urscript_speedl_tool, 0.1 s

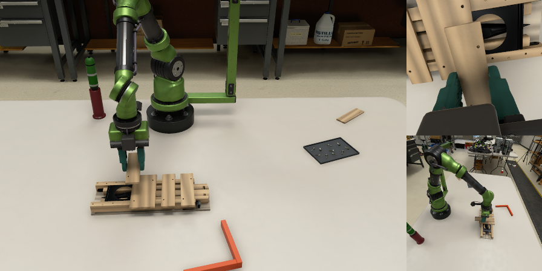R -185 627 796, 0 100 0, -100 0 -10, 35. Camera 723, 0 56 83, 100 0 0

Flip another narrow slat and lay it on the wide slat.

speedl(in_tool([0.033, 0.066, 0.010, -0.04, 0.08, 0.09]), a=5)
rq_move(177)
